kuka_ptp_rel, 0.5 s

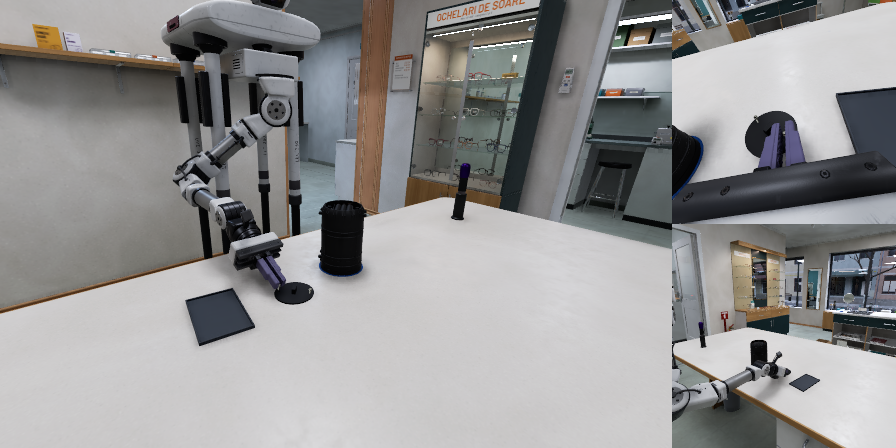R joints 115 54 -108 111 -128 25 -2, 711 -280 29, 90 4 -43, 4 -100 0, 6. Torso joints 657. Base. Camera 1242 -581 377, -71 62 -34, 65 76 3

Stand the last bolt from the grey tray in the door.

PTP_REL {A1 0.44, A2 -0.41, A3 -0.59, A4 0.01, A5 -0.39, A6 -0.23, A7 -0.21}
GRIP(3.7)
